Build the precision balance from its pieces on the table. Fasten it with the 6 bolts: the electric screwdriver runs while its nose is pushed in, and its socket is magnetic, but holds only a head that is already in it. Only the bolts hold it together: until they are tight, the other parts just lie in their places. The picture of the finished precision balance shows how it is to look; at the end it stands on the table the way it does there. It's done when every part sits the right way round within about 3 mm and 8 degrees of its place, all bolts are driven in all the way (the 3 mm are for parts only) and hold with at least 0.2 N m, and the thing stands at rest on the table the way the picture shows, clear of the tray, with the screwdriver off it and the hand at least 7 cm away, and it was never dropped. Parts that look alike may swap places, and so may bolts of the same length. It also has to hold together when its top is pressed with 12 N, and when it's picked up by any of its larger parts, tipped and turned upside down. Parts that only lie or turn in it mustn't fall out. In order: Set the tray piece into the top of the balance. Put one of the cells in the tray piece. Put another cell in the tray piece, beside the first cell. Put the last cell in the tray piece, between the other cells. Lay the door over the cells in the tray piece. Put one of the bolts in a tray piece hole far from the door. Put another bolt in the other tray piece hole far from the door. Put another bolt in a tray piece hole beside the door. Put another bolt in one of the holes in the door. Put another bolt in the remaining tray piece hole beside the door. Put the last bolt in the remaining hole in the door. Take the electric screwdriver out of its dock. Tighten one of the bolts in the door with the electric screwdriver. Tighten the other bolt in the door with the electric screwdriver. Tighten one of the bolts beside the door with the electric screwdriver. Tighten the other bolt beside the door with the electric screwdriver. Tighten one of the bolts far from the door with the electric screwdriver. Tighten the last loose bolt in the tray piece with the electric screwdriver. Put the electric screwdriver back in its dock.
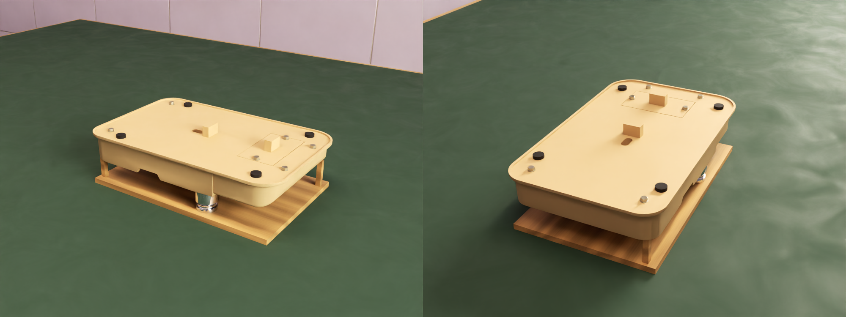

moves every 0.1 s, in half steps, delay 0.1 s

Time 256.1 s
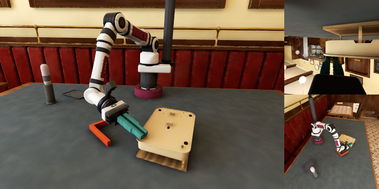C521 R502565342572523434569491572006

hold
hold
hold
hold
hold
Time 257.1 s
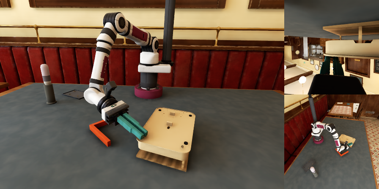C521 R502565342572523434569491572006

hold
hold
hold
hold
hold
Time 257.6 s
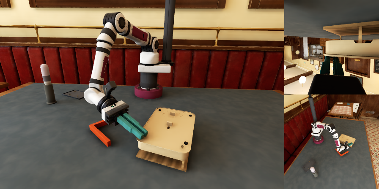C521 R502565342572523434569491572006

hold
hold
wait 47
R500500500500500500514
R500500500500500500507
hold
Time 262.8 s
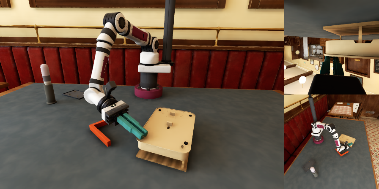C521 R502565342572523434569491572010

hold
R500498500
R498486502
R493472505
R483468513506500501500
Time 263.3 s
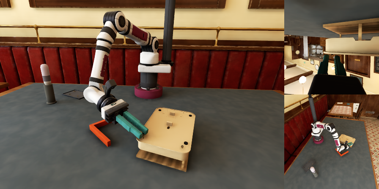C521 R501562342572523434569491572013

R470472527514502501500
R448480545526504501500
R431488560536504501500
R423492571540506502500
R422496576542510502500
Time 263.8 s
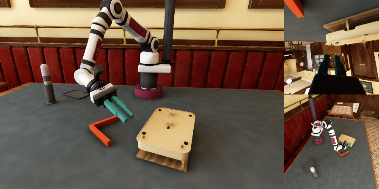C521 R487557355568540439572474564013

R424500579542512504500
R425502581540512506500
R425502583538514505500
R425502583538516505500
R428502586537518507500
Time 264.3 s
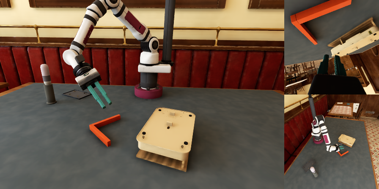C521 R467557377559562448581458541013

R432502589537520507500
R432504589535520509500
R434506589535520509500
R433510593533522508500
R435512595533524510500
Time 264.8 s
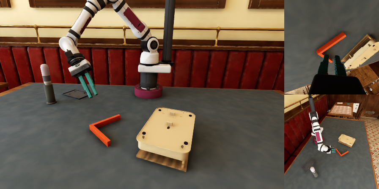C521 R448558402545580459589455510013

R438512598533524510500
R442510599530524512500
R446516598530526512500
R448520598528528514500
R450520600528528514500
